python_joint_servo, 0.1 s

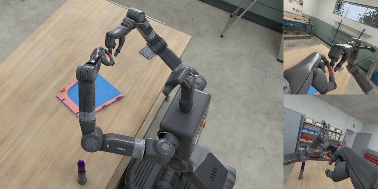R joints 103 25 -34 84 108 -75 13, 463 -17 504, -14 65 -75, 45 71 54, 7, tips 15 31 124, 15 62 124, 7 44 74, -10 40 66, -21 40 60. L joints 105 24 -35 82 107 -83 56, 458 12 508, -45 -72 -53, -83 55 -4, 13, tips 17 -27 106, 17 -67 107, 6 -45 63, -10 -43 56, -22 -42 51. Torso joints 185. Base. Camera 0 929 1631, 17 -57 -80, -89 -44 12
right.servo_j([1.802, 0.443, -0.602, 1.473, 1.889, -1.311, 0.219])
right.gripper.move(0.007)
right.move_thumb(0.015, 0.031, 0.124)
right.move_index(0.015, 0.062, 0.124)
right.move_middle(0.007, 0.044, 0.074)
right.move_ring(-0.010, 0.040, 0.066)
right.move_little(-0.021, 0.040, 0.060)
left.servo_j([1.829, 0.420, -0.615, 1.425, 1.874, -1.445, 0.969])
left.gripper.move(0.013)
left.move_thumb(0.017, -0.027, 0.106)
left.move_index(0.017, -0.067, 0.107)
left.move_middle(0.006, -0.045, 0.063)
left.move_ring(-0.010, -0.043, 0.056)
left.move_little(-0.022, -0.042, 0.051)
torso.move(0.185)
base.move(0.000, 0.000, 0.000)

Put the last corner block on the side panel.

right.gripper.move(0.009)
right.move_index(0.014, 0.066, 0.126)
right.move_little(-0.021, 0.040, 0.059)
left.gripper.move(0.000)
left.move_thumb(0.016, -0.033, 0.104)
left.move_index(0.018, -0.061, 0.105)
left.move_middle(0.006, -0.045, 0.062)
left.move_ring(-0.011, -0.043, 0.056)
left.move_little(-0.021, -0.042, 0.051)
